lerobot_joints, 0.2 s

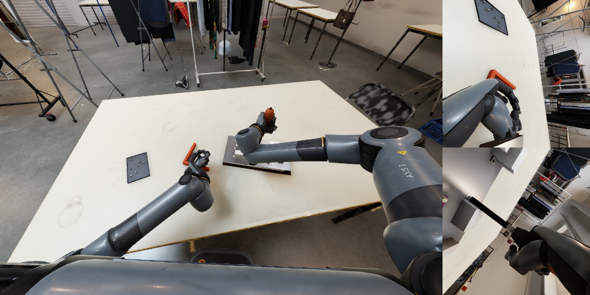R joints 70 46 -100 96 1 -101 36, 639 -233 163, 25 -96 -10, 96 26 -6, 0, tips 37 58 106, 24 37 70, 6 36 69, -12 32 64. L joints 1 32 -42 125 140 66 12, 523 89 95, 92 -37 9, -35 -72 60, 0, tips 17 -40 107, 24 -50 108, 6 -44 65, -13 -42 58. Torso joints 611. Base. Camera 126 3 601, 64 2 -77, 4 -100 0
{"right_j1.pos": 70.1, "right_j2.pos": 45.5, "right_j3.pos": -99.9, "right_j4.pos": 96.1, "right_j5.pos": 1.3, "right_j6.pos": -101.0, "right_j7.pos": 36.2, "right_grip.pos": 0, "right_thumb_x.pos": 37.5, "right_thumb_y.pos": 57.5, "right_thumb_z.pos": 105.5, "right_index_x.pos": 24.1, "right_index_y.pos": 37.0, "right_index_z.pos": 70.0, "right_middle_x.pos": 5.6, "right_middle_y.pos": 36.2, "right_middle_z.pos": 69.1, "right_ring_x.pos": -12.5, "right_ring_y.pos": 32.5, "right_ring_z.pos": 64.4, "left_j1.pos": 1.4, "left_j2.pos": 32.2, "left_j3.pos": -41.7, "left_j4.pos": 124.6, "left_j5.pos": 139.8, "left_j6.pos": 65.7, "left_j7.pos": 12.1, "left_grip.pos": 0, "left_thumb_x.pos": 17.0, "left_thumb_y.pos": -40.2, "left_thumb_z.pos": 107.0, "left_index_x.pos": 24.2, "left_index_y.pos": -50.0, "left_index_z.pos": 108.2, "left_middle_x.pos": 5.6, "left_middle_y.pos": -44.0, "left_middle_z.pos": 65.0, "left_ring_x.pos": -13.4, "left_ring_y.pos": -41.9, "left_ring_z.pos": 58.1, "t1.pos": 611.5, "forward.pos": 0.0, "left.pos": 0.0, "turn_left.pos": 0.0}

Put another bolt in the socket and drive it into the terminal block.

{"right_j1.pos": 71.6, "right_j2.pos": 46.1, "right_j3.pos": -100.1, "right_j4.pos": 97.5, "right_j5.pos": 2.1, "right_j6.pos": -102.0, "right_j7.pos": 35.4, "right_grip.pos": 0, "right_thumb_x.pos": 36.8, "right_thumb_y.pos": 60.4, "right_thumb_z.pos": 104.1, "right_index_x.pos": 24.1, "right_index_y.pos": 45.8, "right_index_z.pos": 56.6, "right_middle_x.pos": 6.6, "right_middle_y.pos": 46.2, "right_middle_z.pos": 58.1, "right_ring_x.pos": -12.4, "right_ring_y.pos": 43.0, "right_ring_z.pos": 52.0, "left_j1.pos": 1.2, "left_j2.pos": 32.3, "left_j3.pos": -41.8, "left_j4.pos": 124.7, "left_j5.pos": 139.7, "left_j6.pos": 65.7, "left_j7.pos": 12.2, "left_grip.pos": 0, "left_thumb_x.pos": 18.1, "left_thumb_y.pos": -41.9, "left_thumb_z.pos": 106.3, "left_index_x.pos": 24.3, "left_index_y.pos": -47.2, "left_index_z.pos": 106.2, "left_middle_x.pos": 5.6, "left_middle_y.pos": -44.0, "left_middle_z.pos": 64.9, "left_ring_x.pos": -13.2, "left_ring_y.pos": -41.2, "left_ring_z.pos": 58.3, "t1.pos": 612.3, "forward.pos": 0.0, "left.pos": 0.0, "turn_left.pos": 0.0}
